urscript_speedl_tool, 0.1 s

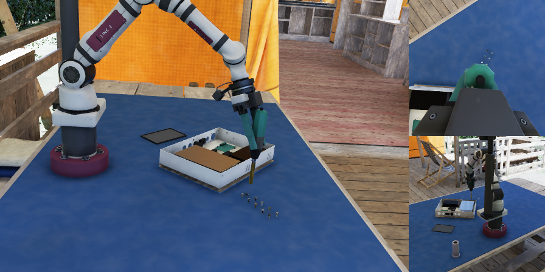R 173 398 1032, 33 90 -27, -62 -1 -79, 34. Camera 557, 3 35 94, 100 -8 0

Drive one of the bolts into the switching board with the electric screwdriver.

speedl(in_tool([-0.013, 0.000, 0.000, 0.41, 0.03, -0.83]), a=5)
rq_move(254)
